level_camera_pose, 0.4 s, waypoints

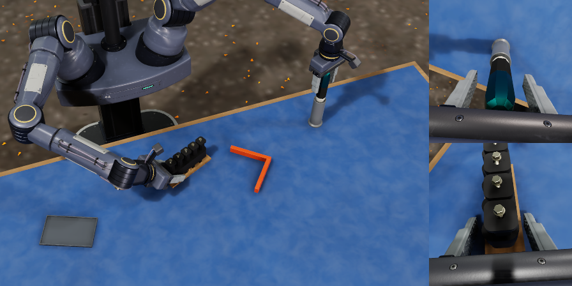R -107 1439 1078, 55 65 52, 69 0 -72, 62. L 350 1288 1306, 0 100 1, -76 1 -65, 62. Base. Camera 1469, 1 77 64, 100 -1 0
R473860520555565552569500428062 L587822576500600501424501435062 B500500500

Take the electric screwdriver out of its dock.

R473860520555565552569500428022 L588823576500600501424501435022
